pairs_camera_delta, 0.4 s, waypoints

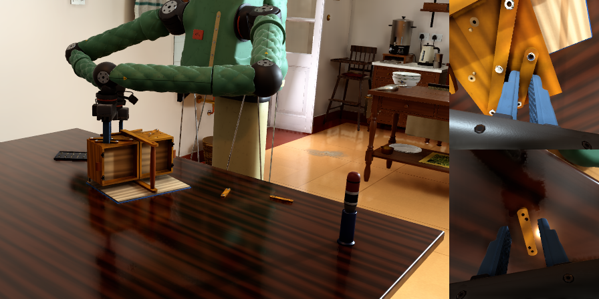R -467 -59 2286, -5 96 27, 100 3 5, 34. L -386 -35 1758, -6 96 27, 5 27 -96, 13. Camera 631, 5 -96 -27

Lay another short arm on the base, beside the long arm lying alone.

R: position x=+0 y=+13 z=+5 grip=-6 | L: position x=+0 y=+1 z=+0 rotation rx=+0.0 ry=+0.0 rz=-0.2 grip=-13
